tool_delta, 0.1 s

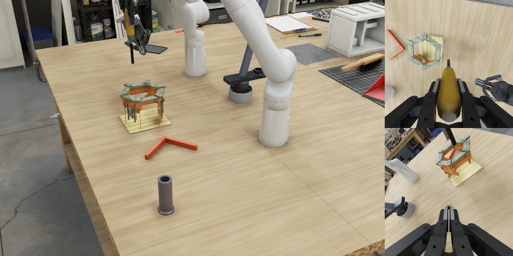R -212 645 1729, 35 56 -75, -87 50 -3, 2. L -230 457 1548, 0 100 0, -53 0 85, 30. Camera 827, 0 51 86, 100 0 0

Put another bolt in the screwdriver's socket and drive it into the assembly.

R524519527504506473498 L500500499500500500470
